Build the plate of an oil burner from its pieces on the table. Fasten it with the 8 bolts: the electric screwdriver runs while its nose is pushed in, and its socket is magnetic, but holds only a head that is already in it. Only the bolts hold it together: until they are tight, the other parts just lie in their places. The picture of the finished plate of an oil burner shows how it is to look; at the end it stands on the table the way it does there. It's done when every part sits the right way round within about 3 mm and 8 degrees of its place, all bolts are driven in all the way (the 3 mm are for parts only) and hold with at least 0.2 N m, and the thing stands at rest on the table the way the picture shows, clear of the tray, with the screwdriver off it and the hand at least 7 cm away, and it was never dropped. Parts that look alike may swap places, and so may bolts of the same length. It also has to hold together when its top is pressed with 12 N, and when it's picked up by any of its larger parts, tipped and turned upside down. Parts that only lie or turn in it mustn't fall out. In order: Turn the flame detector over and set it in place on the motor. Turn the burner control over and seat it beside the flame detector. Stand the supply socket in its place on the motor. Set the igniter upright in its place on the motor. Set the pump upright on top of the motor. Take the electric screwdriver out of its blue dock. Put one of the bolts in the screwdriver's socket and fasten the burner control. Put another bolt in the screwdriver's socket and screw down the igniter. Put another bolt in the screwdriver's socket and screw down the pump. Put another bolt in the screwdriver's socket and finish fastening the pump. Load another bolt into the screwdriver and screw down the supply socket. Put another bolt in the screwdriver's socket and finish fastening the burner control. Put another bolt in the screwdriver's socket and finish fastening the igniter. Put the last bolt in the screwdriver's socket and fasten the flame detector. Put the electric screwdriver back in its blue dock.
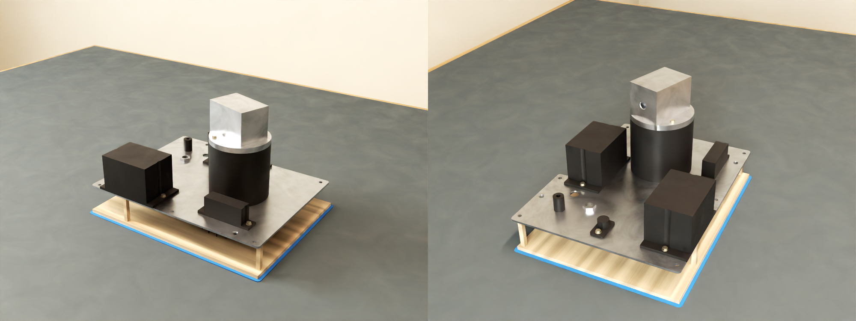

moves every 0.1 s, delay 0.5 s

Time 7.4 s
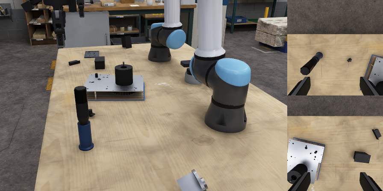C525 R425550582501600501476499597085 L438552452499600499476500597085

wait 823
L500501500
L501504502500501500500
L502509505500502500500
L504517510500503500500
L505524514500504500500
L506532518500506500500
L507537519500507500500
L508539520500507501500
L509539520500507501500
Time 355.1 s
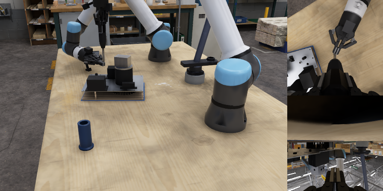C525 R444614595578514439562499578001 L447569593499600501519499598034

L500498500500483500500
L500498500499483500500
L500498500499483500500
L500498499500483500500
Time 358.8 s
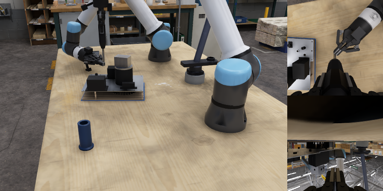C525 R444614595578514439562499578001 L447569593498600501493499600034

hold
hold
hold
hold
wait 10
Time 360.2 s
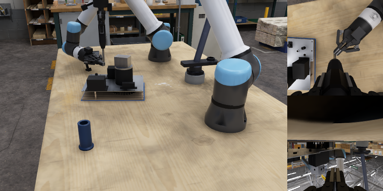C525 R444614595578514439562499578001 L447569593499600501493499600034

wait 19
R500500500500500500514
R500500500500500500503
hold
hold
hold
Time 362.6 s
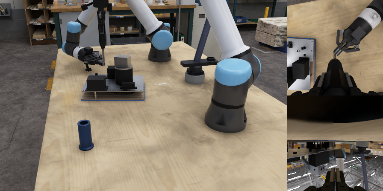C525 R444614595578514439562499578001 L447569593499600501493499600034

L501498500
R499500501 L501496500
R497499505 L501491499
R493499511501500502500 L501486495
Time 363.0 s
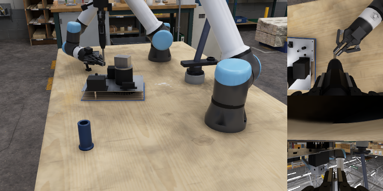C525 R444614595578514439562499578008 L447569593499600501493499600034

R489499521504500505500 L502482487
R488498531506500508500 L504481479
R488499539509500511500 L506481469
R488500545511500514500 L507483461
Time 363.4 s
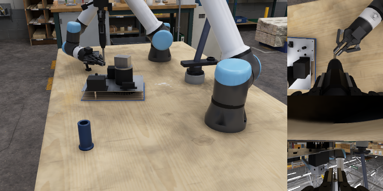C525 R444614595578514439562499578008 L447568593499600501493499600034

R488501546513501515500 L507488458
R487502547515502515500 L508491456500500500500
R487501547516503515500 L509492454
R487500546517504515500 L510493453
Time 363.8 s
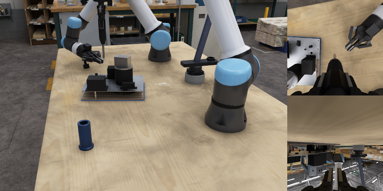C525 R439613609575528440562500578008 L449560584498600501493499600034

R487501546518506515500 L510497454
R487502547519507515500 L509501455
R488501548519508514500 L509504455500500500500
R488500550520509515500 L510504454500500501500
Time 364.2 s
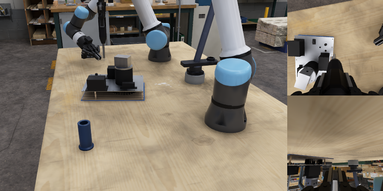C525 R433614629564554446565498576008 L452556564498600502493498600034

R488500550520510515500 L511507455
R487500550521512514500 L510510457
R486501550521513514500 L509512462
R487502547520513514500 L506513469
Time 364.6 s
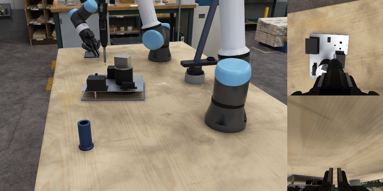C525 R427614650545579458574494567008 L457557544498600502493498600034

R488504543518513513500 L503514478
R491507536515512511500 L500512488
R494510525511508508500 L500509496
R497512515508505505500 L500506500
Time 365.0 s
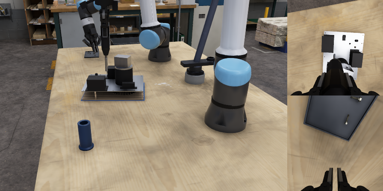C525 R422615672521595478586493550008 L461561525497600502493498600034

R499511505
R499507499
R500503499
hold
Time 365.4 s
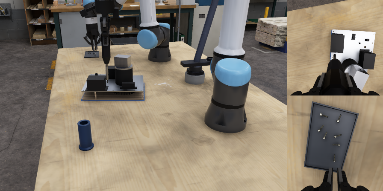C525 R418618687503600496594498534008 L462567519497600501493498600034

hold
hold
hold
hold
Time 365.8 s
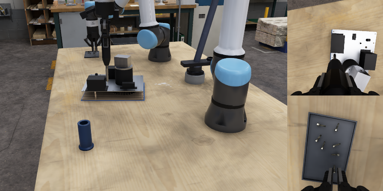C525 R417621689502600500595499532008 L462568519497600501493499600034

hold
hold
hold
hold
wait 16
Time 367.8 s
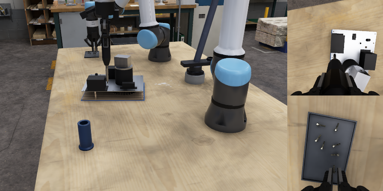C525 R417621689501600500595499532008 L462568519497600501493499600034

hold
hold
hold
hold
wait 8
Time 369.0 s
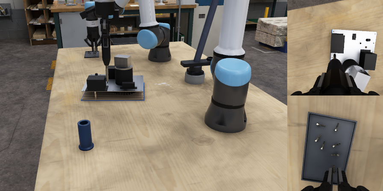C525 R417621689501600500595499532008 L462568519497600501493499600034

hold
hold
hold
hold
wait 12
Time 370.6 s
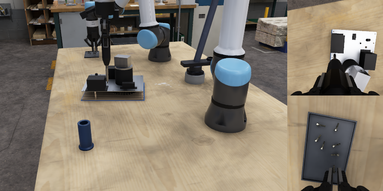C525 R417621689501600500595499532008 L462568519497600501493499600034

hold
hold
hold
hold
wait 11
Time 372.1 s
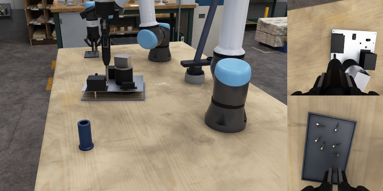C525 R417621689501600500595499532008 L462568519497600501493499600034

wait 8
R499501500 L500500500
R499505500 L499502502
R499509501 L499505504
R498510501 L498507505
R498510501 L498508504
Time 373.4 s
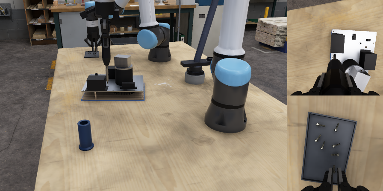C525 R417621689501600500595499532008 L462568519497600501493499600034

R499508500 L498506502
R500504500 L498503501
R500501500
hold
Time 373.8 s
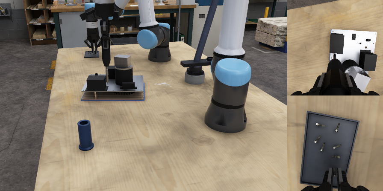C525 R417624689502600500595499532008 L462570520497600501493499600034

L500499500
hold
hold
hold
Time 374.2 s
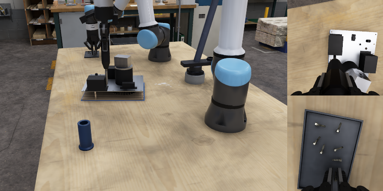C525 R416626689501600500595499533008 L461572521497600501493499600034

hold
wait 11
R500501500500501500492
L500501500
R501502501500500500500 L500502500
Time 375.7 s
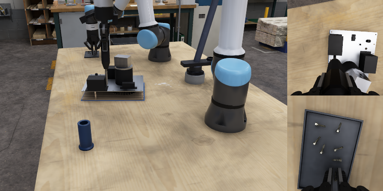C525 R416626689501600500595499533008 L461572521497600501493499600034

L500502500
hold
hold
hold
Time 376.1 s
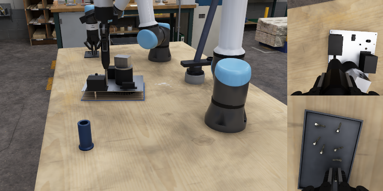C525 R416626689501600500595499532002 L461572521497600501493499600034

hold
hold
hold
hold
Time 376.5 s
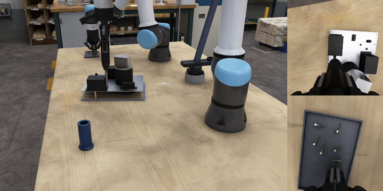C525 R416626689501600500595499532001 L461573521497600501493499600034

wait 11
L500501500
L500503500
L500504500
L500503500
L500503500
L500505500
hold
hold
L501503500
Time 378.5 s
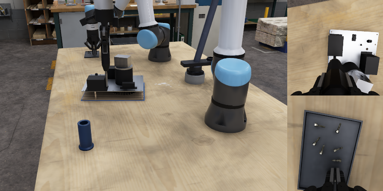C525 R416626689501600500595499532001 L461575521497600501493499600034

L501504500
hold
L500504500
hold
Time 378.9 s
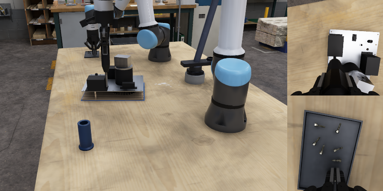C525 R416626689501600500595499532001 L460576521497600501493498600034

L500504500
L501504500
hold
L501504500
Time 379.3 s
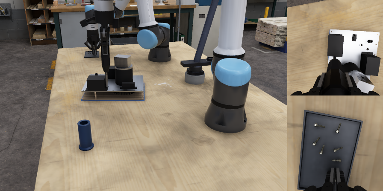C525 R416626689501600500595499532001 L461576521497600501493499600034

hold
L500505500
hold
hold
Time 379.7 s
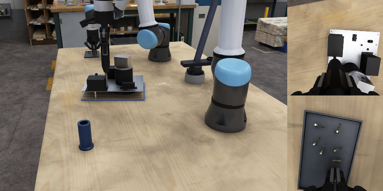C525 R416626689501600500595499532001 L460576521497600501493499600034

hold
hold
hold
hold
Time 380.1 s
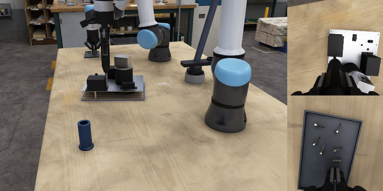C525 R416626689501600500595499532001 L460576521497600501493499600034

L501505500
hold
hold
hold
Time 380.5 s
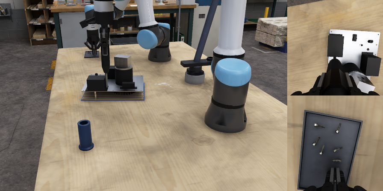C525 R416626689501600500595499532001 L460577521497600501493499600034

hold
hold
hold
hold
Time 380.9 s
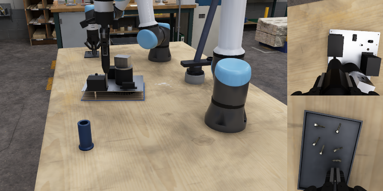C525 R416626689501600500595499532001 L461577521497600501493499600034

L500505500
hold
hold
L501504500
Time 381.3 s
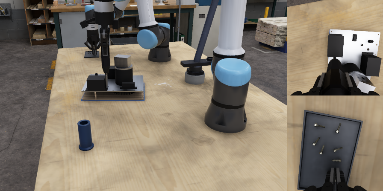C525 R416626689501600500595499532001 L461577521497600501493499600034

hold
hold
hold
L500505500
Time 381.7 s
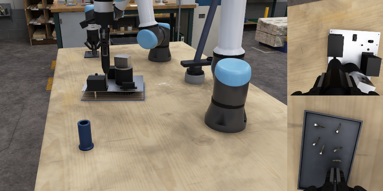C525 R416626689501600500595499532001 L460577521497600501493499600034

hold
hold
L501504500
hold
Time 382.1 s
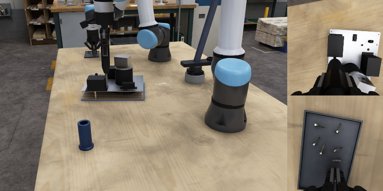C525 R416626689501600500595499532001 L460577521497600501493499600034

hold
hold
L501505500
hold
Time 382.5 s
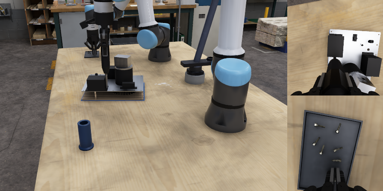C525 R416626689501600500595499532001 L460577521497600501493499600034

hold
hold
hold
hold
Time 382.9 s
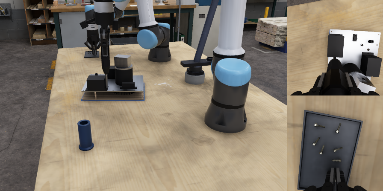C525 R416626689501600500595499532001 L460577521497600501493499600034

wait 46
R501500499 L500504500
R501497499 L500502500
R501493496499499499500 L501499499
R502489491497497498500 L503494499
R504488482493494495500 L505487499
R507490472489491492500 L506476500
R511492463485489490500 L503469504500501499500
R513495455482487488500 L501468511500504500500
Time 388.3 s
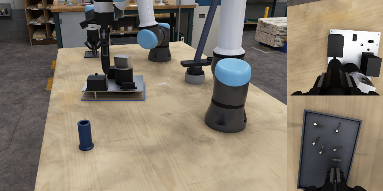C525 R417626689501600500595499532001 L460577521497600501493499600034

R514497452481486486500 L497474519500507500500
R515497452481487486500 L493484529500511500500
R516497452481489486500 L491492538500514500500
R515497453481490486500 L491497544500516500500
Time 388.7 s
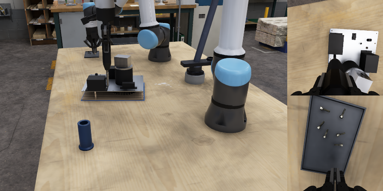C525 R419621680510599489591495542001 L462570521497600501493499600034

R515498451481491486500 L491497549501518500500
R514499451481492486500 L492497549501517500500
R513499451482493486500 L492497549501517500500
R513496452483494486500 L492499549501517500500
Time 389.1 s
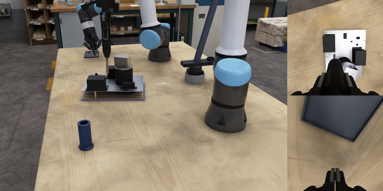C525 R426619659532589468579493561001 L461561531498600501507499600034

R513494452483495486500 L491499550501517500500
R514496453484497485500 L490499550500517500500
R515498452485498485500 L489499550500517500500
R514498453486499485500 L488500548501517500500
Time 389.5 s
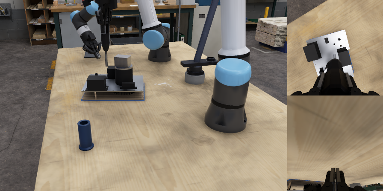C525 R432618638554570453569495573001 L457560552498600501532499595034

R513498456488499486500 L489502543501515500500
R511497461490500487500 L492506536501513500500
R508496469492501489500 L495509525501509500500
R506498477494501492500 L498513514501505500500
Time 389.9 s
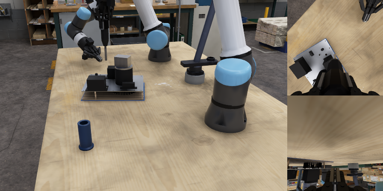C525 R437616620569548445563499578001 L453560572499600501553500585034

R504499486496501496500 L499513506
L499510502
R500500499500501499500 L500506500500500500500
hold
